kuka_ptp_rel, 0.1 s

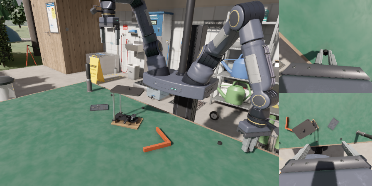R joints -14 15 -1 84 -19 86 15, 447 -210 422, -1 0 -100, 0 -100 0, 110. L joints 25 44 -36 100 25 27 -20, 327 511 46, 0 0 -100, 77 -64 0, 17. Torso joints 564. Base. Camera 1045 529 501, -70 -61 -37, -66 75 3

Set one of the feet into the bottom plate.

L: PTP_REL {A1 -4.47, A2 -1.31, A3 -1.70, A4 2.28, A5 -0.72, A6 0.07, A7 2.90}
L: GRIP(0.0)
